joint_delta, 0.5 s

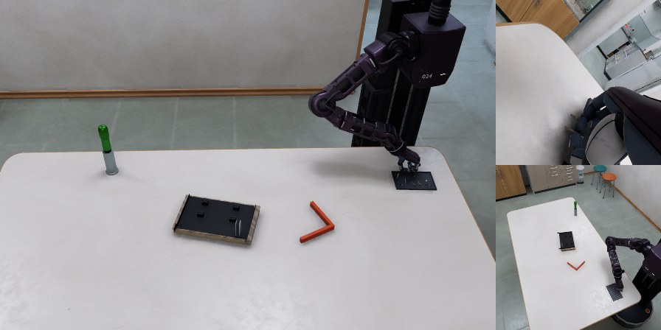R joints 13 61 -69 128 31 -32 -12, 260 -95 4, 17 4 -98, 21 97 8, 0, tips 15 30 90, 16 49 91, 6 37 57, -8 35 51, -18 34 46. Torso joints 686. Base. Camera 1550 -1029 1328, -73 17 -66, 22 97 1

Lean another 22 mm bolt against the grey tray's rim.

R566508470507591477454501t500500501i500500500m500500501r500500500l500500500 B500500500
